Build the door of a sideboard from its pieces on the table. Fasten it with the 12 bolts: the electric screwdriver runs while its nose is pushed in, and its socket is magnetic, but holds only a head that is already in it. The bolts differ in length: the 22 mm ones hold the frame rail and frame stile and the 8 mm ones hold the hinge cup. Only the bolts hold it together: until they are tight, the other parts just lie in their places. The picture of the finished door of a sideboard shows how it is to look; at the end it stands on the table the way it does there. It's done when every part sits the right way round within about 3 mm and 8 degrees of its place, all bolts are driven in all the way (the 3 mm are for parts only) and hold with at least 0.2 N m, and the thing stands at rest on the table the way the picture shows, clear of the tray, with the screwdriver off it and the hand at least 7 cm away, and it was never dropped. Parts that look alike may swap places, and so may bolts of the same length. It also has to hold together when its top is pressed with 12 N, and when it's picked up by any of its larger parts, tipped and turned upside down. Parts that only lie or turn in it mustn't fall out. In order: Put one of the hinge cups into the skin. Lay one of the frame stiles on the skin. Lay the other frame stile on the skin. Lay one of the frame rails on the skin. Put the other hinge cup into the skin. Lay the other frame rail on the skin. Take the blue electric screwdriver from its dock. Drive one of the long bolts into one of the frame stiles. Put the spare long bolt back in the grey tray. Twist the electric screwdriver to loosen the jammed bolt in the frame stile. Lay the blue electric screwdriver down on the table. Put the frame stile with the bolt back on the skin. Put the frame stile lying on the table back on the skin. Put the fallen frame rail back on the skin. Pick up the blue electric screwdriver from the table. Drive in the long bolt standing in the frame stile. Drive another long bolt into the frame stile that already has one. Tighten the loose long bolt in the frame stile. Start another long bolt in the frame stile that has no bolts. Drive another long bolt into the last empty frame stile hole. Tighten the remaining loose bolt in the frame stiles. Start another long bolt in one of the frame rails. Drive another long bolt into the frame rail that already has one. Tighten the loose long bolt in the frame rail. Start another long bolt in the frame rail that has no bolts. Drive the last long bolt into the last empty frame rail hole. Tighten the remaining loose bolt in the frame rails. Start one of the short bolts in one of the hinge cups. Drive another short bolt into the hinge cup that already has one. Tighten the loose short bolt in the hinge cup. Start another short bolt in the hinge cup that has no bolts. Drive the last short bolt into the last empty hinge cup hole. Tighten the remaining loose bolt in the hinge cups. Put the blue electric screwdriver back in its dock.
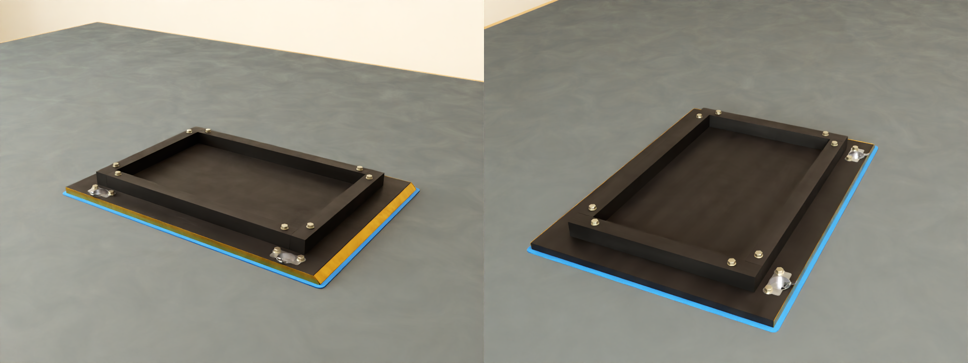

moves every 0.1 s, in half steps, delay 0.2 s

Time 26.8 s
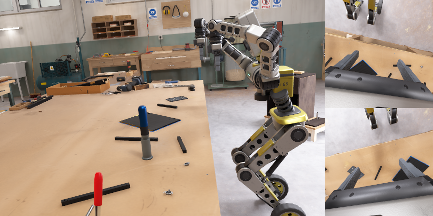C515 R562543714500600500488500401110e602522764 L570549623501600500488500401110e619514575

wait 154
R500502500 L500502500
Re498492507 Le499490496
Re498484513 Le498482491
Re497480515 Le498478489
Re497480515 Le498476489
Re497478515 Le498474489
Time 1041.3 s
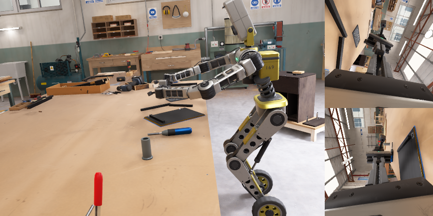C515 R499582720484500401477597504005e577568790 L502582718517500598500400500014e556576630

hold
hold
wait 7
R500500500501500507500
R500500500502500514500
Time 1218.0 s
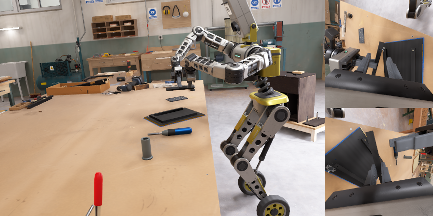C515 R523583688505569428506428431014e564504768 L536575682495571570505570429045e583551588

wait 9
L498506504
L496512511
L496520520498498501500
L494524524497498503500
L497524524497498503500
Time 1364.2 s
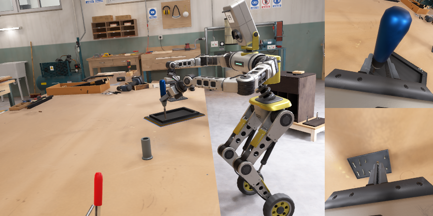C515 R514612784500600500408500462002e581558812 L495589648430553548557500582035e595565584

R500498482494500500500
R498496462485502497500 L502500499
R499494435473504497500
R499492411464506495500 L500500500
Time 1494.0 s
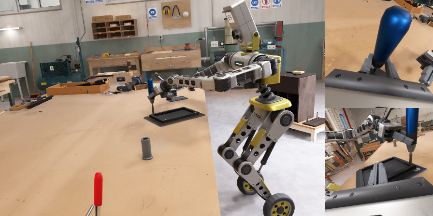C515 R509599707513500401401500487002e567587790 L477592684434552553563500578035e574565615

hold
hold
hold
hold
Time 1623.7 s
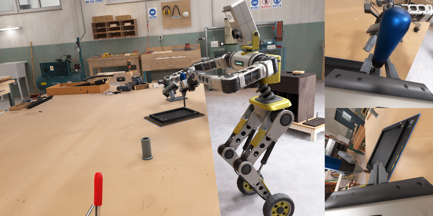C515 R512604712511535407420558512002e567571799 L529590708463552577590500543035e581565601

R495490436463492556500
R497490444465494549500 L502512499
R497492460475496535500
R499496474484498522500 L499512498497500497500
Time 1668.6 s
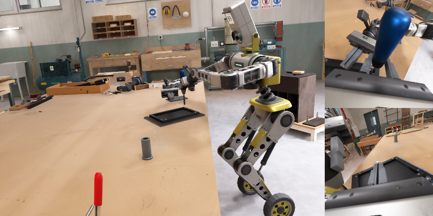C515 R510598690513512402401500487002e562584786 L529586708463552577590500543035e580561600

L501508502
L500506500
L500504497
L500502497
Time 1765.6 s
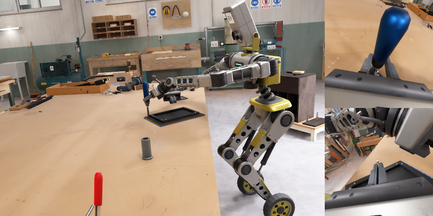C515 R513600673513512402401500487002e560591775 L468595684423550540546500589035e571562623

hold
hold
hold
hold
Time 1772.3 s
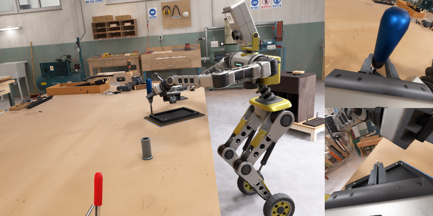C515 R513600673513512402401500487002e560591775 L474592687429550550558500582035e572562618

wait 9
L500500500
hold
L503502500
L502502499
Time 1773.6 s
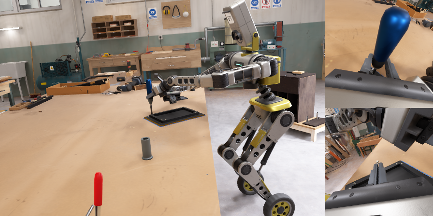C515 R513600673513512402401500487002e560591775 L474593687429550550558499582035e572562618

L500504500
L500504500
hold
L502502499
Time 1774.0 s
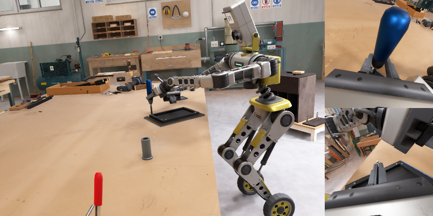C515 R513600673513512402401500487002e560591775 L474594687429550550558500582035e572562618

L500504497
L502506499
L500508500
L500510500
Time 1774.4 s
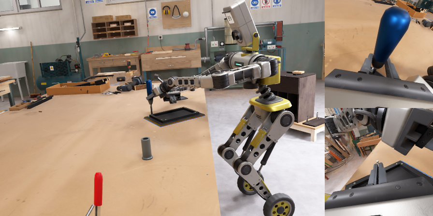C515 R513600673513512402401500487002e560591775 L474594687429549551558499582035e572563618

L500510500499500498500
L499512498
L499514498
L499514498499500498500
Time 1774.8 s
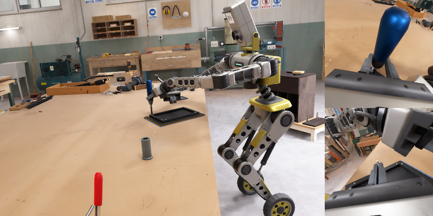C515 R513600673513512402401500487002e560591775 L474594687429549550558500582035e572563618

hold
L500508500497500497500
hold
hold
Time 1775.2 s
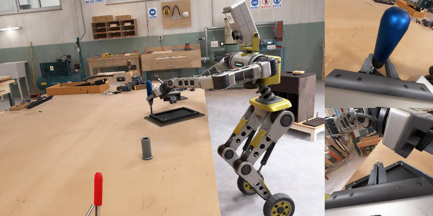C515 R513600673513512402401500487002e560591775 L474595687429549551558499582035e572564618

L500510500
hold
hold
L502510499
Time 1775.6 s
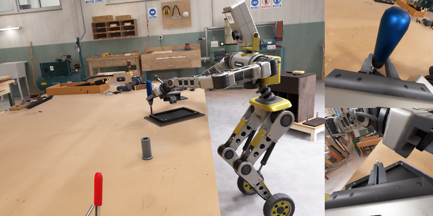C515 R513600673513512402401500487002e560591775 L474595687429550550558500582035e572563619

hold
hold
hold
hold
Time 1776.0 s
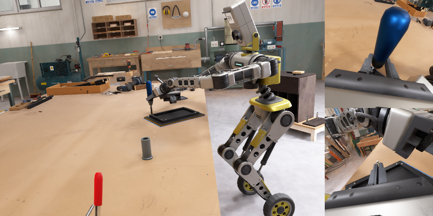C515 R513600673513512402401500487002e560591775 L474595687429550550558500582035e572563619

L500510500499500496500
hold
hold
L502512499
hold
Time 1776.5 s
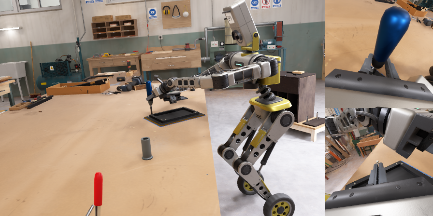C515 R513600673513512402401500487002e560591775 L474595687430550550558500582035e572563619

hold
L500512497
hold
hold
hold
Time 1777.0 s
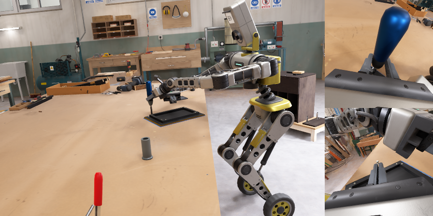C515 R513600673513512402401500487002e560591775 L474595687430550550558499581035e572563619

hold
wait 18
L502508499
L502504499
L500498497
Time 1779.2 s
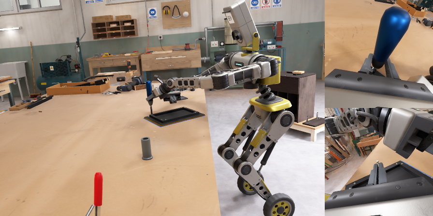C515 R513600673513512402401500487002e560591775 L474595687430550550558499581035e572564619

L500490497
L502488499
L503484497
L503482497
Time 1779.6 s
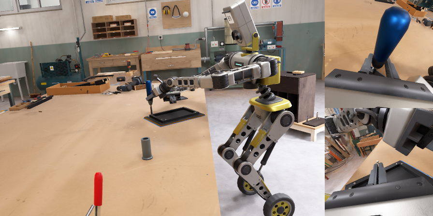C515 R513600673513512402401500487002e560591775 L474595687430551550558499581035e572563619

hold
hold
hold
hold
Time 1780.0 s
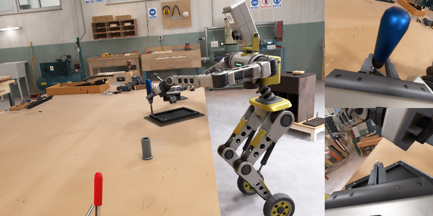C515 R513600673513512402401500487002e560591775 L474593686431552550558499582035e572562618

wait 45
L501492502
L503484500
L509466498500498500500e501472489
L519452494500494500500
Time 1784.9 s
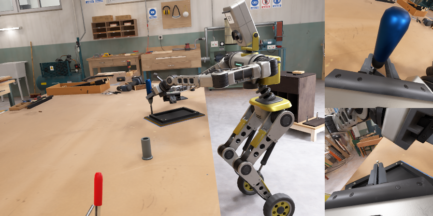C515 R513600673513512402401500487002e560591775 L474592686430552550558499582035e572561619

L537444491498490501500
L554444485500484500500
L567442479500480500500
L575442477500476500500
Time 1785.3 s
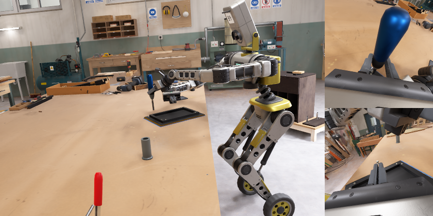C515 R513600673513512402401500487002e560591775 L478584685428552547554500584035e573554614

L578442477501476502500
L578442477501476502500
L575446477500476503500
L572452480500478503500
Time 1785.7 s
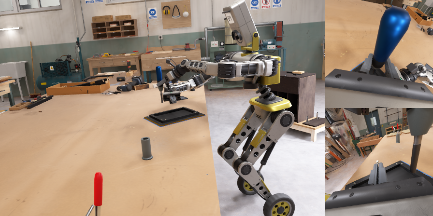C515 R513600673513512402401500487002e560591775 L493572681421551534540500592035e578547603

L558466484501482502500
L541484489500488500500
L523498493500494500500
L509504498
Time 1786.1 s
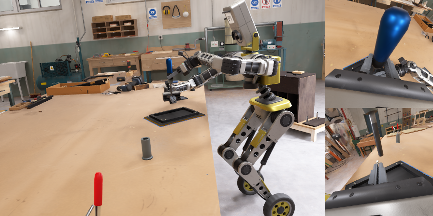C515 R513600673513512402401500487002e560591775 L508562677416549522525500597035e582542599

L503504500500498500500
hold
hold
hold
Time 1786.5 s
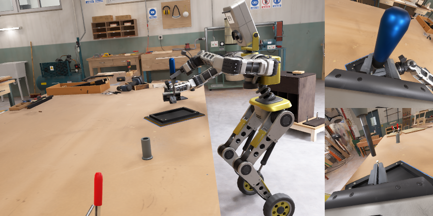C515 R513600673513512402401500487002e560591775 L511563676415550520522500597035e582542598

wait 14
L499500498
L497506497
L498512494
L496516493
L498514494
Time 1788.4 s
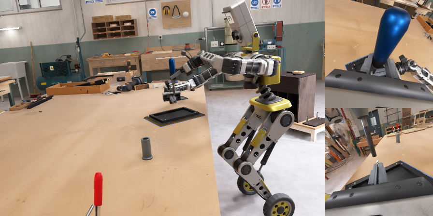C515 R513600673513512402401500487002e560591775 L511563676415550519522500598035e582543598

R500498500 L499514496
L502512499
L502508499
R500498500500500500507 L500508500
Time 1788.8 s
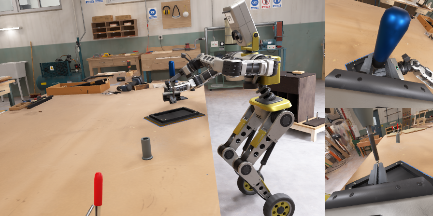C515 R513600673513512402401500487002e560591775 L510567675415550519522500598035e583545597

R500496500 L500510500
L501510502
R502494499497500500507 L503510503
L503510500
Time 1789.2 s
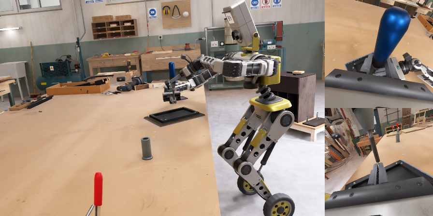C515 R513601673513513402401500487003e560591775 L510568674415550519522500598035e583546597

L503510500500500497500e500496500
L500510500
L501508502
hold
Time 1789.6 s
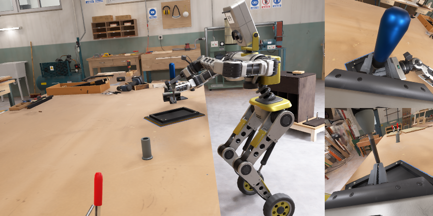C515 R513601673513512402401500487003e560591775 L510569674415549519522500598035e583546597

hold
hold
hold
R502498499 L501504502
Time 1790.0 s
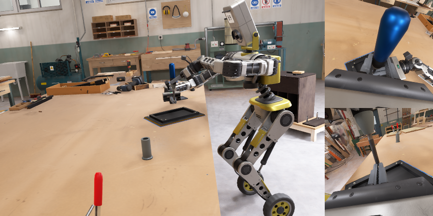C515 R513601673513512402401500487003e560590775 L510570674415550519522500598035e582546597

R500496500 L500500503
L500498503501500502500
R500496500500500500500
R502498499 L501500502
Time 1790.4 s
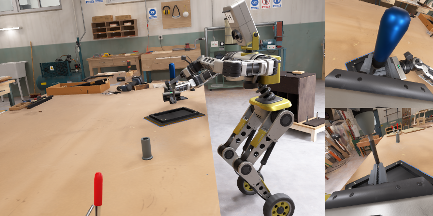C515 R513600673513512402401500487002e560590775 L510570674415550519522500598035e582546597

hold
hold
hold
hold
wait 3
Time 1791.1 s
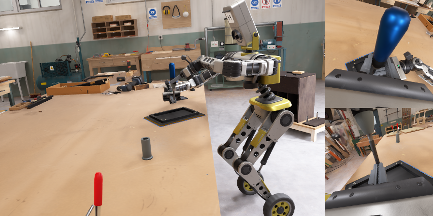C515 R513600673513512402401500487002e560590775 L510569674415550518522500598035e582546597

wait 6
L500504500502502499500
L500508500
L500510500502500499500
L500508500
hold
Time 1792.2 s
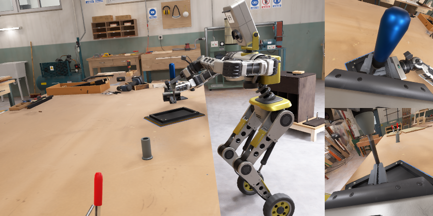C515 R513600673513513402401501487002e560590775 L510570674415550519522500597035e583546597

hold
hold
R502496499
R500494500 L500502500
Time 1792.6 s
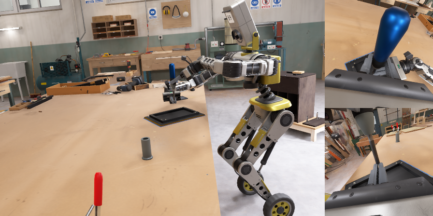C515 R513601674513513402401500487003e560590775 L510570674415549519522500598035e583546597

R500496500 L501500502
R500494500 L501498502
L501496502500500500500
hold
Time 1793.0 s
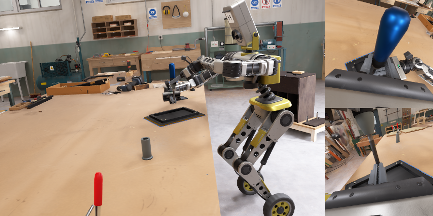C515 R513600673513513402401500487002e560590775 L510570674415550519522500598035e583546597

hold
hold
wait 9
R500498500498500501514
R500498500498500501512
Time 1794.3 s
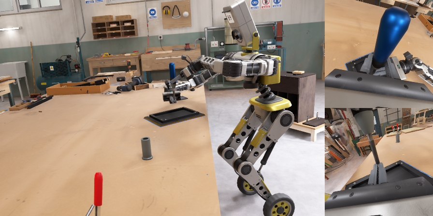C515 R513600673513512402401500487002e560590775 L511569674415550519522500598035e582546597

hold
hold
hold
L502492499
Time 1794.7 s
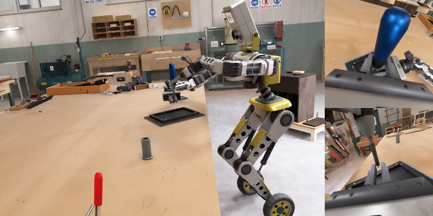C515 R513600673513512402401500487014e560590775 L511570675416550519522500598035e582546597

L502490499
hold
hold
hold
